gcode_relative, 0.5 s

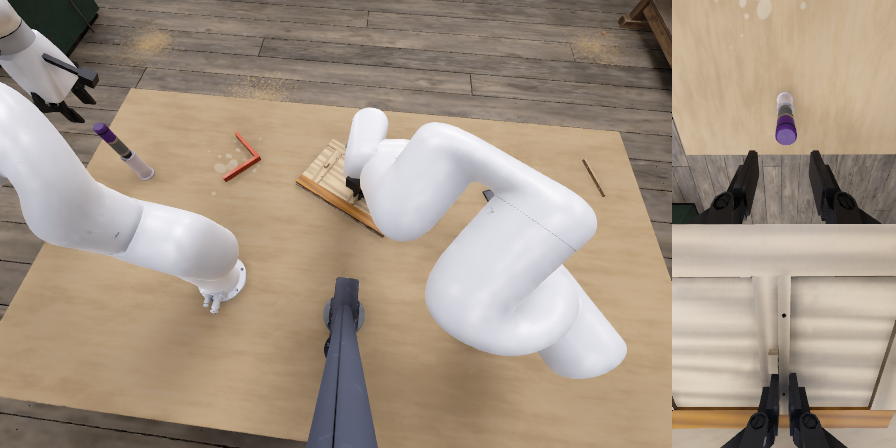R 346 -9 46, -1 1 -100, -48 -88 0, 9. L 357 660 275, 0 0 -100, -100 0 0, 50. Camera -100 7 785, 41 5 -91, 12 -99 0

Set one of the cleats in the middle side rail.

T1 G91 G1 X1.2 Y0.0 Z1.8 A0.0 B0.0 C0.0 S19.0
